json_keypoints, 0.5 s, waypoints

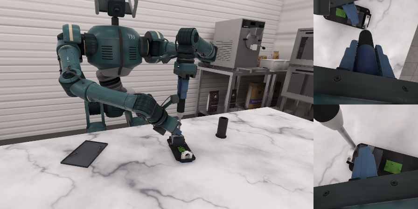R 514 130 60, -19 74 -64, 97 25 0, 0. L 481 155 202, -1 -2 -100, -98 20 0, 31. Base. Camera 1051 -213 373, -86 40 -31, 41 91 4
{"right": {"points": [536.4, 41.6, 137.2, 504.0, 128.0, 59.8, 523.4, 133.0, 59.9]}, "left": {"points": [482.0, 157.1, 322.1, 456.3, 160.1, 202.2, 506.0, 150.1, 202.0]}, "base": [0.0, 0.0, 0.000]}

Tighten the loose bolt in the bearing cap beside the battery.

{"right": {"points": [536.8, 41.5, 136.7, 504.3, 128.0, 59.4, 523.7, 133.0, 59.5]}, "left": {"points": [481.9, 157.0, 316.2, 470.9, 157.0, 196.2, 491.1, 152.9, 196.1]}, "base": [0.0, 0.1, 0.000]}
